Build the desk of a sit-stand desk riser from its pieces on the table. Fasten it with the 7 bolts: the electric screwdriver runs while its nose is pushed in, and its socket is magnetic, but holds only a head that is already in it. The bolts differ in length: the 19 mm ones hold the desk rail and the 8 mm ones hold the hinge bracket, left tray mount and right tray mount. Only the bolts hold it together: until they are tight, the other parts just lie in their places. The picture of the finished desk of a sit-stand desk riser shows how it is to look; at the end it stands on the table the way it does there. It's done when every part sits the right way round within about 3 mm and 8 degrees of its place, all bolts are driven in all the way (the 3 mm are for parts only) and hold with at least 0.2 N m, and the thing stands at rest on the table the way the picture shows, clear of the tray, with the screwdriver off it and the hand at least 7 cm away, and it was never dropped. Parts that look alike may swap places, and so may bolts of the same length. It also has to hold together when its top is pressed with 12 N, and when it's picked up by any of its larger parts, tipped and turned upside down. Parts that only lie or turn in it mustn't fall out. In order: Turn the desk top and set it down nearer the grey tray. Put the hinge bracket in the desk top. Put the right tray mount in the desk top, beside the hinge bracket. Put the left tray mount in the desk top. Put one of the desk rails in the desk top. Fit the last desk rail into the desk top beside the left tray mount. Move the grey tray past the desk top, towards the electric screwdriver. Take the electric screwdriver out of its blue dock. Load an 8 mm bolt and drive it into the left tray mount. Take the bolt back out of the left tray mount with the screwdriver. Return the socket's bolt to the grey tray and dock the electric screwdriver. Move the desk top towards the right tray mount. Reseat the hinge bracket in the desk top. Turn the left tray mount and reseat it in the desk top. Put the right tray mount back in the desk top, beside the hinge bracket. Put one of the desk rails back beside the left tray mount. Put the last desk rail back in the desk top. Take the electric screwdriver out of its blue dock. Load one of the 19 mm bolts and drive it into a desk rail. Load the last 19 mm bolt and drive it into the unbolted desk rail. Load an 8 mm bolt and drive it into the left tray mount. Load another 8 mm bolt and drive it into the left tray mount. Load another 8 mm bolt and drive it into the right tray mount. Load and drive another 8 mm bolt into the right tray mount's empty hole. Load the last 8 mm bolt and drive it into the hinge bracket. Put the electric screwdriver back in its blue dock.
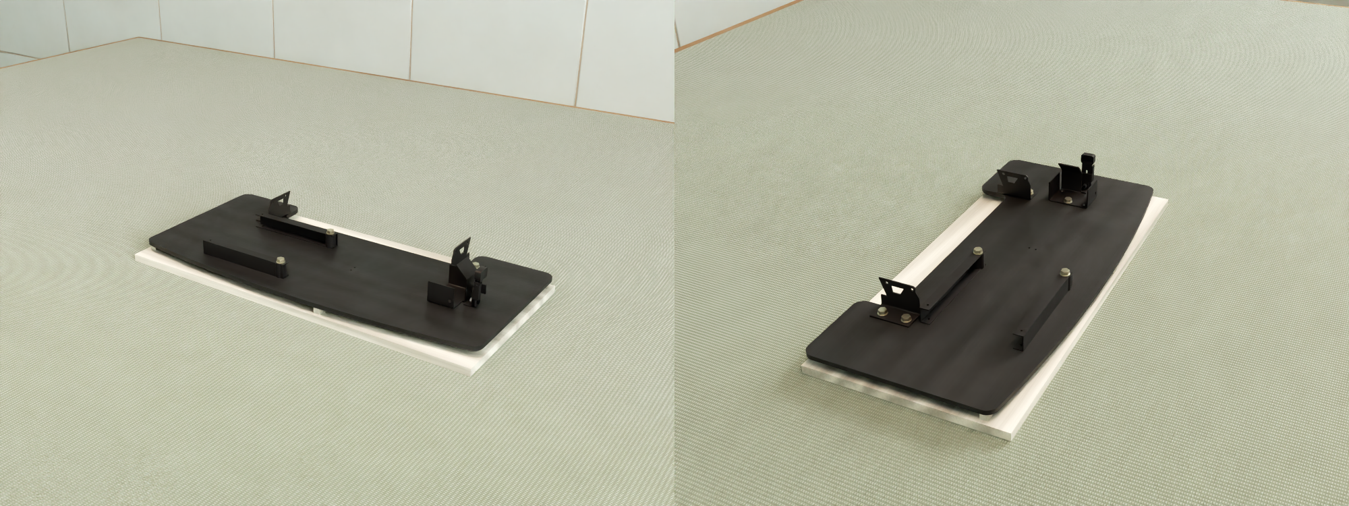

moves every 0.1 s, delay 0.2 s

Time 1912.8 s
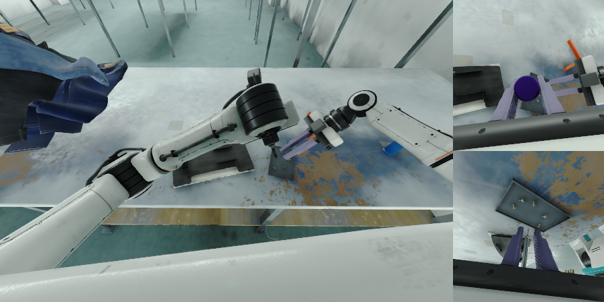C554 R555620333437576487518499402022e621565270 L532590333530577556590458511037e447575288 E494554

hold
hold
hold
hold
hold
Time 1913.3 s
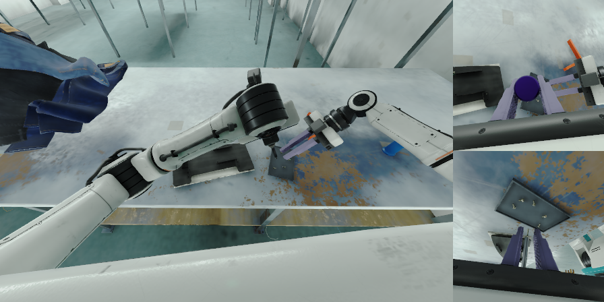C554 R555620333437576487518499402022e621565270 L532590333530577556590458511037e447575288 E494554

hold
hold
hold
hold
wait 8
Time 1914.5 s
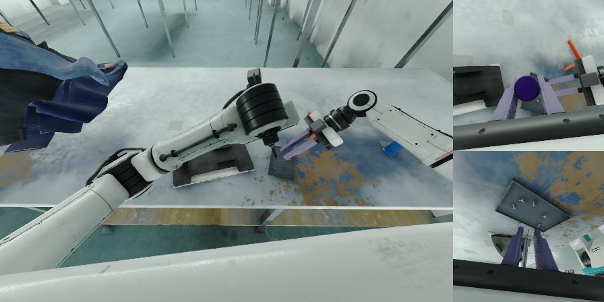C554 R555620333437576487518499402022e621565270 L532590333530577556590458511037e447575288 E494554

hold
hold
hold
hold
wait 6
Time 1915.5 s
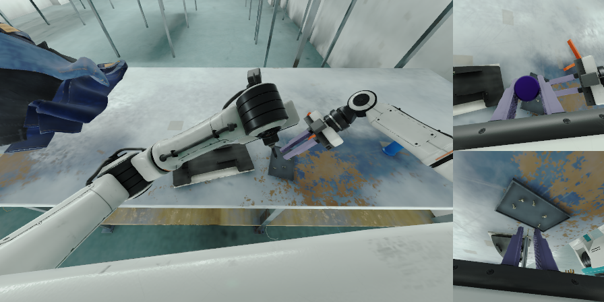C554 R555620333437576487518499402022e621565270 L532590333530577556590458511037e447575288 E494554

hold
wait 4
L500498500
L500491500
L499481500
